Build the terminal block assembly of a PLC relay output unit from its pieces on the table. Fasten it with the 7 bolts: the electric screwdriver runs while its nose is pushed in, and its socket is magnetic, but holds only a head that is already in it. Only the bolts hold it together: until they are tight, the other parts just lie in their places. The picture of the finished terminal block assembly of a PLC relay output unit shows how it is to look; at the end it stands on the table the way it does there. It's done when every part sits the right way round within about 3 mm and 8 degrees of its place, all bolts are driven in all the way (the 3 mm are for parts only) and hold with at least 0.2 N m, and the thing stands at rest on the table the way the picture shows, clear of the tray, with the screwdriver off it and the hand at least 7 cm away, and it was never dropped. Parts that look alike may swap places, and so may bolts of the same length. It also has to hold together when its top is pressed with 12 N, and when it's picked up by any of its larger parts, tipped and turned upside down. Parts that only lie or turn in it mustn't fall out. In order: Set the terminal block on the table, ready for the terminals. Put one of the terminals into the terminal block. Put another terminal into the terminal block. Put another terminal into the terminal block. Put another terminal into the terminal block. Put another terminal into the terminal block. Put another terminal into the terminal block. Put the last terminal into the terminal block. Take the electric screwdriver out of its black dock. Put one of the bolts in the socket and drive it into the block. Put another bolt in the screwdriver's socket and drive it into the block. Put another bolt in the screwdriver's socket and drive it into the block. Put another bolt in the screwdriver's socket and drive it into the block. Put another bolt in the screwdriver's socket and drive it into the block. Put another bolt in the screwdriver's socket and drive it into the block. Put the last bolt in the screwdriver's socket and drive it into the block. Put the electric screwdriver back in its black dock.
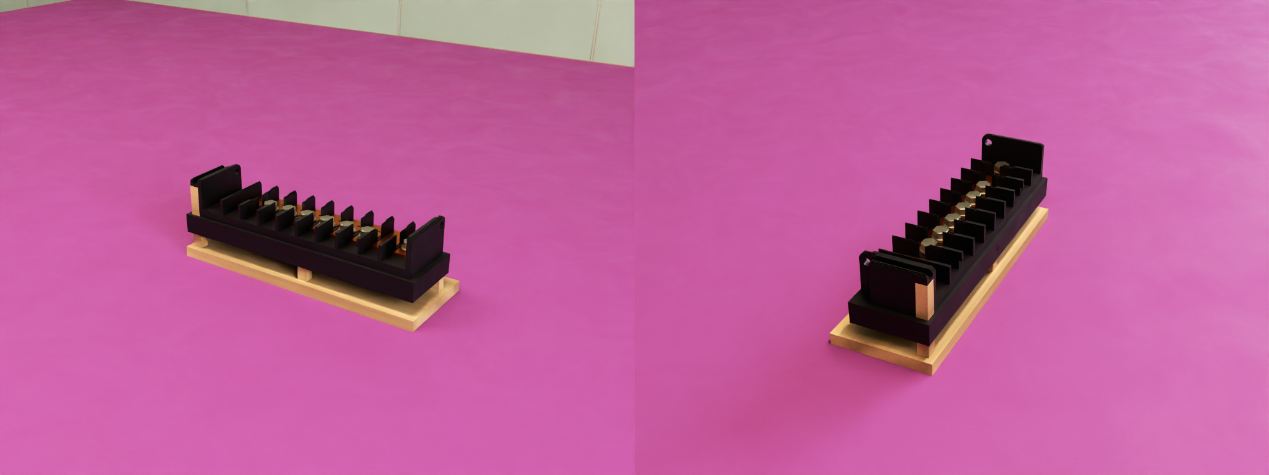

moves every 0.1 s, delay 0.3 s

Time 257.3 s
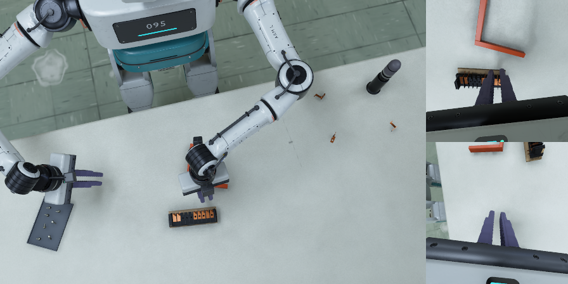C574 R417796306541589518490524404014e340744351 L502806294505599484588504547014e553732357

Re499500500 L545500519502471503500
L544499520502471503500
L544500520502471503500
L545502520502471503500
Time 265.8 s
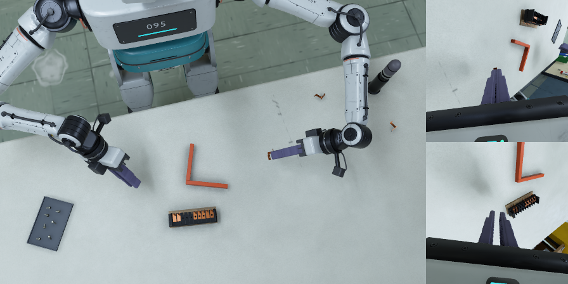C574 R446792301542584465586451485012e347748345 L541800324425566497439429465000e588741397

R524495502478474505500 L457490483515492521500e481531483
R524494503477475505500 L459489484516494521500e477537485
R524494504477475505500e502500497 L460490485516495520500e474536485
R524495506477475505500 L464491487515497518500e474531488
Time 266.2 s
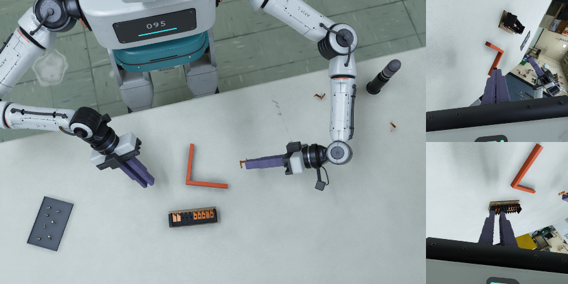C574 R456789301551574457585462536012e349749344 L520796316408539497470425441000e580752388

R524495507477476504500 L472493490512498515500
R523495508476476504500 L482495493508498510500e482518494
R523495508476476504500 L491497496503499505500
R523495510476477503500 L497499499501500502500
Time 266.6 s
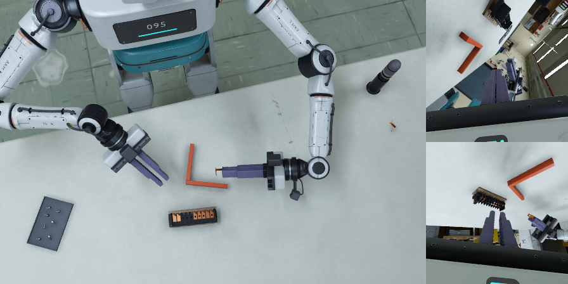C574 R467787303564562454565489575012e351750342 L503791310401511497495437423000e569765382

R523495510475478502500 Le497505500
R523495510476478502500 L500500499
R523495510477479502500
R522496508479482501500
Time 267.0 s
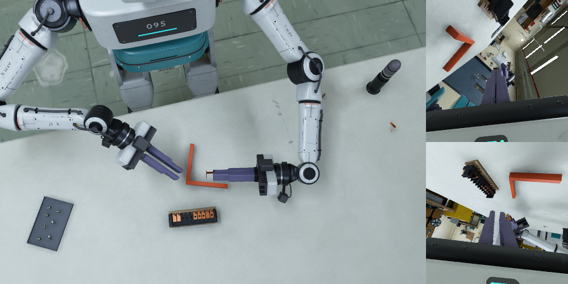C574 R479784308578548460530528591012e352751341 L500790308400504497500441419000e566768381

R521499506484486500500
R519502502489491500500
R515503500495496500500
R510503498498499500500
